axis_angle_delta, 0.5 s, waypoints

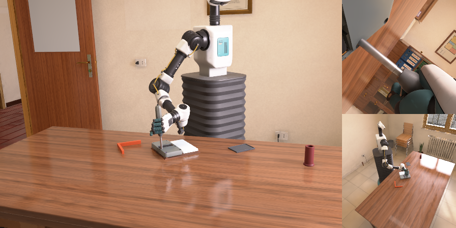R 245 -624 135, -44 -89 -14, 90 -42 -14, 0, tips 35 64 103, 20 38 68, 5 36 68, -9 33 64, -22 31 61. Base. Camera 1779 -1394 653, -83 49 -25, 52 85 -4

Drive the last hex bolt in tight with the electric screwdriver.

position: -0.3 0.1 -0.3; rotation: -0.55 0.83 -0.10 1.1; thumb: -0.1 0.1 -0.1; index: 0.1 0.7 -0.9; middle: 0.0 0.9 -1.0; ring: -0.1 1.0 -1.1; little: 0.0 0.8 -1.3
base: 0.0 0.0 0.0
